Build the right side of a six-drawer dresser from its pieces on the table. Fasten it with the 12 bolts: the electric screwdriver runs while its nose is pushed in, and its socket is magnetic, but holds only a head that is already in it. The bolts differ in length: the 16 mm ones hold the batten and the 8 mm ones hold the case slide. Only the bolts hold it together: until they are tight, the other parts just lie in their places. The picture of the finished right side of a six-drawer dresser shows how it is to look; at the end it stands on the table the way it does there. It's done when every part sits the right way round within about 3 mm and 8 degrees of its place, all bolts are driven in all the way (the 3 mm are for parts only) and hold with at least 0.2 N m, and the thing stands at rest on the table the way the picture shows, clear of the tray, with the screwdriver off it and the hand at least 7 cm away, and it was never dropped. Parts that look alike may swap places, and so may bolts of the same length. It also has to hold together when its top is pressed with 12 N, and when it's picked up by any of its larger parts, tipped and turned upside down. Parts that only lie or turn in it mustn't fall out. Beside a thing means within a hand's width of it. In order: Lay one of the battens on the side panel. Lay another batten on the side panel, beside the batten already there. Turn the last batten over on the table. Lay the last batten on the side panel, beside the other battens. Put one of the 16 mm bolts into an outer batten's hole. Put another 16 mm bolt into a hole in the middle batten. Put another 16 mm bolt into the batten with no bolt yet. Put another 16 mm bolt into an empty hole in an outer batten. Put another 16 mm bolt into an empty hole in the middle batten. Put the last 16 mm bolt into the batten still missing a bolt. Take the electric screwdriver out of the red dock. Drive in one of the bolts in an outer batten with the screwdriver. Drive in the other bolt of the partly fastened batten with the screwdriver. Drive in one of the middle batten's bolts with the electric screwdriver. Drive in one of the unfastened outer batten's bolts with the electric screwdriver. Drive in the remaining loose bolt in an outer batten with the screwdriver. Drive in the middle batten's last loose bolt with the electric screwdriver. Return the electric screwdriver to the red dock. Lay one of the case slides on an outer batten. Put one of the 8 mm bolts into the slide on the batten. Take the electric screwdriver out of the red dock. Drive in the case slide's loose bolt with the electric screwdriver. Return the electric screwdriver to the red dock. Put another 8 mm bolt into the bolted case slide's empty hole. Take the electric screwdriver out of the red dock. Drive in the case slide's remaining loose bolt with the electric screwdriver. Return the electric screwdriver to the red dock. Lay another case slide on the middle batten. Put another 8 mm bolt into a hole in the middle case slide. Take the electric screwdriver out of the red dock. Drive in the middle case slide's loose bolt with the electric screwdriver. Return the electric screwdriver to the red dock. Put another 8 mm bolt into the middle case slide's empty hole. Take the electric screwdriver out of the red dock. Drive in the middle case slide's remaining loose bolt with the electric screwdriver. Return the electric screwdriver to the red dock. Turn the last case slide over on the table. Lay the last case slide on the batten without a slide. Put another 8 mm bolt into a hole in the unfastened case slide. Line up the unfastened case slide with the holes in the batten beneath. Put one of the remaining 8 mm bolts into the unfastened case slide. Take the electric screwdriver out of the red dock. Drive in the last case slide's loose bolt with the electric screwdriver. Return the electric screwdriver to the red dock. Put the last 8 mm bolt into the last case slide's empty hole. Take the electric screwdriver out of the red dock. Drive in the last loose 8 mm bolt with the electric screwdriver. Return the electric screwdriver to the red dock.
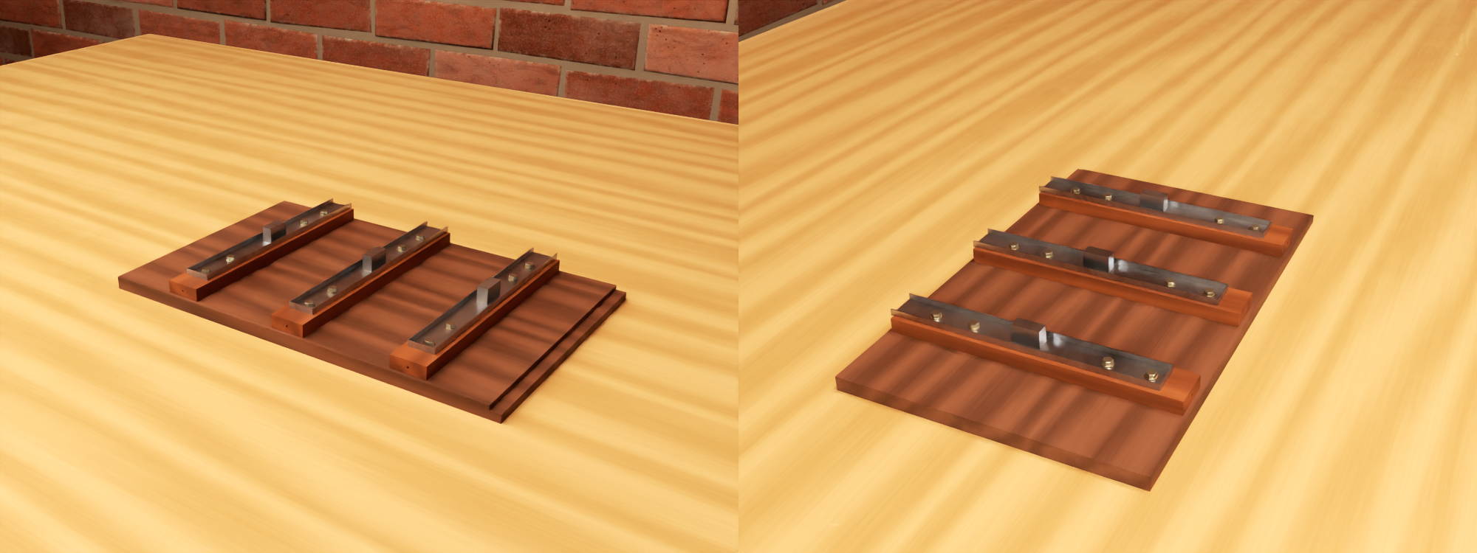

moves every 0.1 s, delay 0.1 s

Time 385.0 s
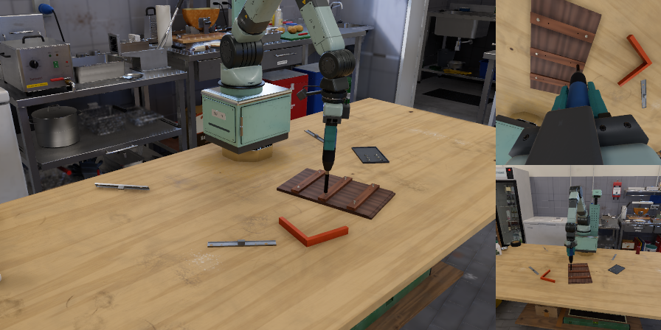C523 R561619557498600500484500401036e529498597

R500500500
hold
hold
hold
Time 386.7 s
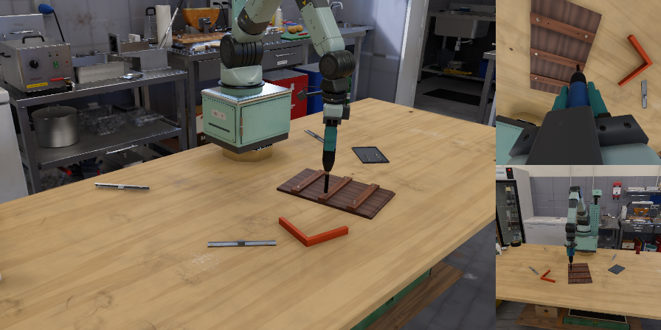C523 R561619557498600501484500401036e529498597

hold
hold
R500502500
R499502499
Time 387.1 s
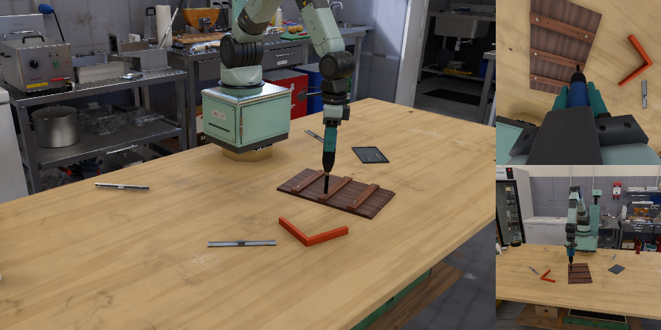C523 R561620557498600500484500401036e529498597

R499502499501500500500
hold
R500503500
hold
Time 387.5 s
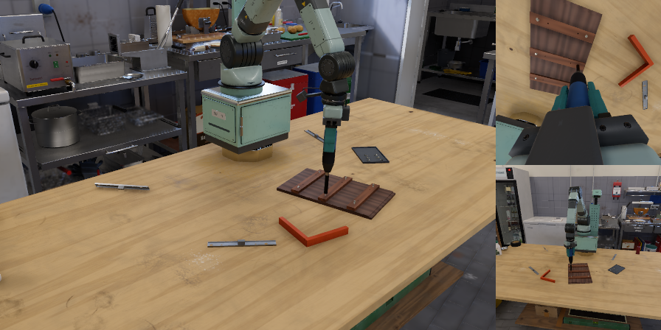C523 R561620556498600501484501401036e529499596

hold
hold
hold
R499503500
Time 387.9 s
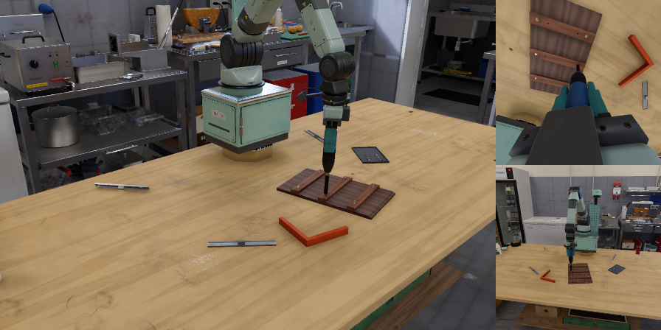C523 R561620556498600501484501401036e529499596

hold
hold
hold
hold
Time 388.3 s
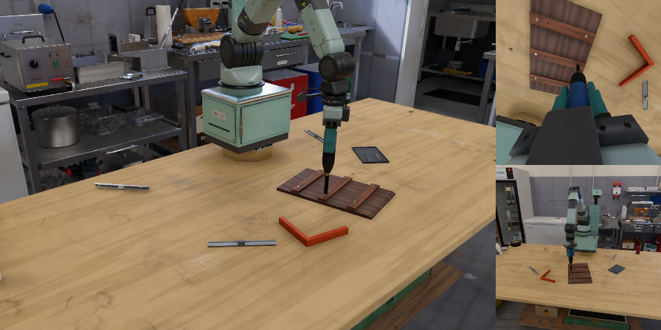C523 R561620556498600502484501401036e528499596

R500503500
hold
hold
hold
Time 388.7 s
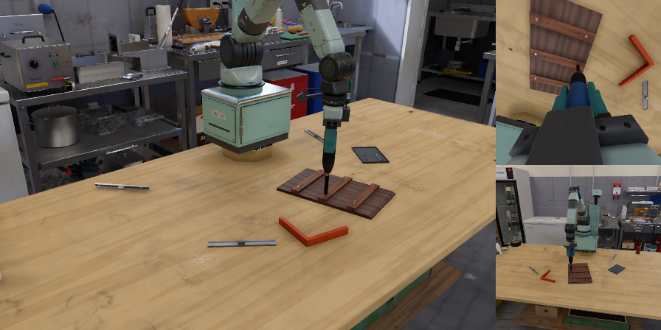C523 R561620556498600502484501401036e529499596

hold
hold
R499503500
hold
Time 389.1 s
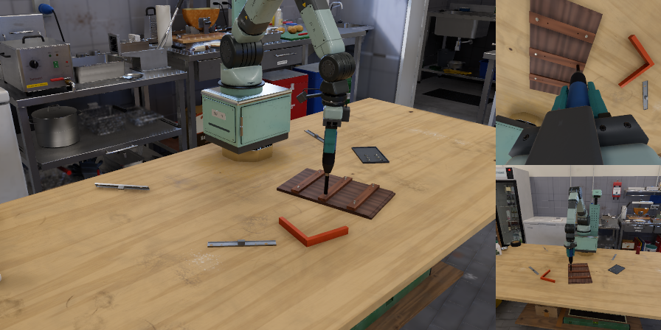C523 R561620556498600502484501401036e529499595

hold
hold
R500503500
hold
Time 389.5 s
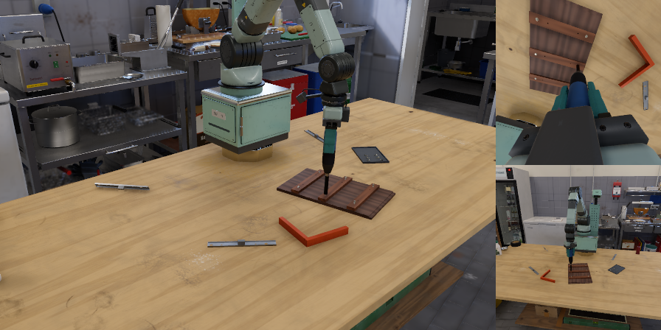C523 R561621556498600502484501401036e529499595

hold
hold
hold
R499503500
